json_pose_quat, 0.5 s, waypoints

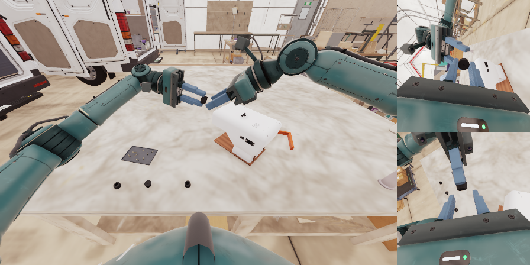R 479 -43 331, 29 73 -62, 92 -38 -1, 42. L 494 -5 334, -37 -91 -19, 6 18 -98, 25. Base. Head 0 40. Camera 114 0 516, 77 0 -64, 0 -100 0
{"right": {"position": [0.479, -0.043, 0.331], "rotation": [0.247, -0.750, -0.499, -0.357], "gripper": 0.042}, "left": {"position": [0.494, -0.005, 0.334], "rotation": [0.126, -0.146, -0.758, 0.623], "gripper": 0.025}, "base": [0.000, 0.000, 0.000], "head": [0.001, 0.698]}

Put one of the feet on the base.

{"right": {"position": [0.486, -0.028, 0.334], "rotation": [0.247, -0.750, -0.499, -0.358]}, "left": {"gripper": 0.000}}
